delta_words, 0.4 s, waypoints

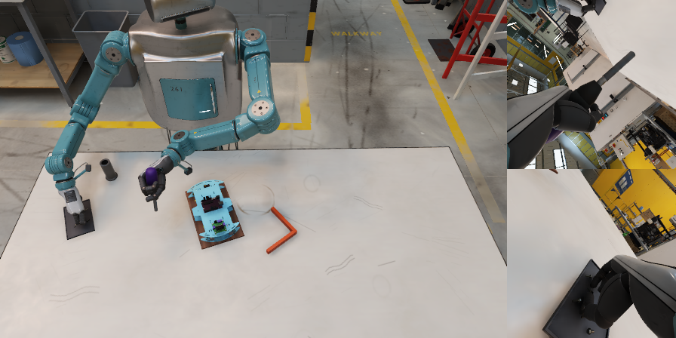R -642 1149 718, -9 99 -6, 42 -2 -91, 4, tips 17 33 106, 18 61 107, 7 44 74. L -306 881 620, 17 0 -98, 98 0 17, 0, tips 36 -64 103, 20 -35 72, 5 -35 71. Base. Camera 1148, -1 77 64, 100 1 0

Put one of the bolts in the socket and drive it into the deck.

R down 2 tipaway 0 close 4t500504498i501497498m500500498 L right 0 tipaway 0t498489493i502490482m501493480
